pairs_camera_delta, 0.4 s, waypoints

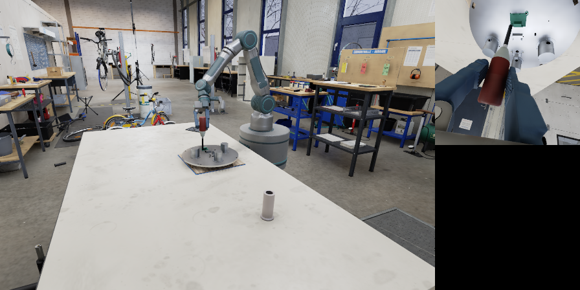R -64 -102 1347, 8 94 -34, 99 -3 14, 37. Base. Camera 530, 1 -94 -33

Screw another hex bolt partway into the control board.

position x=+0 y=+2 z=+0 rotation rx=+0.0 ry=+0.1 rz=+0.0 grip=-9 | base forward=+0 left=+0 turn_left=+0.0
